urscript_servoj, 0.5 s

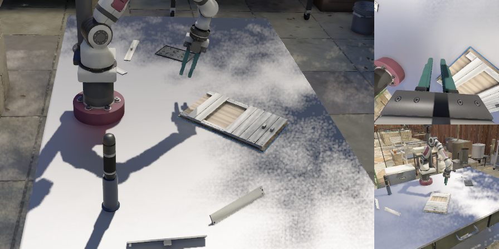R joints -18 32 110 -13 60 100, 303 112 92, -24 -3 -97, 95 -19 -23, 20. Camera 69 -1439 925, 13 82 -56, 99 -12 7
servoj([-0.3198, 0.5533, 1.9238, -0.2226, 1.0502, 1.7527])
rq_move(193)

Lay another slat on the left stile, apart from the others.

servoj([-0.6554, 0.4342, 2.1328, -0.0948, 0.8909, 1.7788])
